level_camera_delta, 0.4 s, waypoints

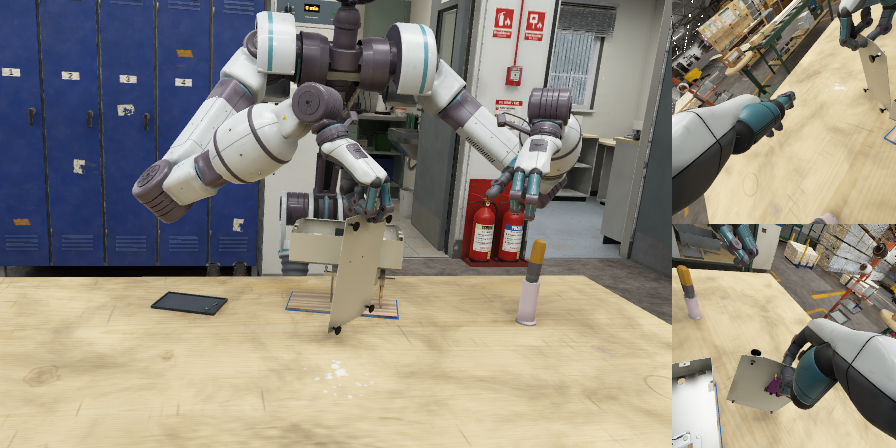R 74 282 1177, 5 99 12, 70 5 -71, 0, tips 25 54 132, 29 70 135, 9 56 78. L 407 258 1225, 0 100 0, 34 0 94, 0, tips 83 -118 99, 33 -101 130, 7 -105 137. Base. Camera 532, 2 24 97, 100 -6 0

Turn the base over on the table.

R490490509496500496500t501511494i501488492m500499500 L500501500500500500500t500500500i500500500m500500500 B500500500
